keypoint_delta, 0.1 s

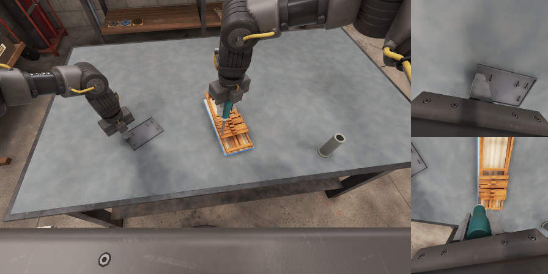R 67 483 408, -1 100 1, 86 0 50, 35. L -324 661 421, 0 100 0, 73 0 68, 0. Base. Head 0 58. Camera 686, 0 85 53, 100 0 0

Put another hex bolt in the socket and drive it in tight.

R500501500530501519470501484 L495504502500500501500500501 B500500500
